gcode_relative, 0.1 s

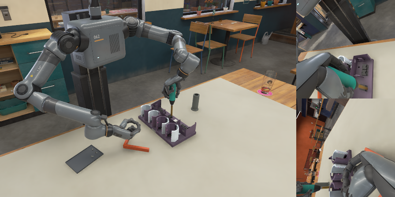R 463 -127 106, -2 100 7, 85 5 -52, 0, tips 18 38 107, 24 50 109, 6 44 67, -13 41 60. L 495 128 164, 13 -2 -99, 86 50 11, 28, tips 17 -26 123, 26 -70 124, 6 -69 124, -14 -43 56. Base. Camera 1042 -695 731, -57 64 -51, 75 66 -1

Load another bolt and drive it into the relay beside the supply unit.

T2 G91 G1 X0.0 Y-0.4 Z0.7 A0.0 B0.0 C0.0 S12.4
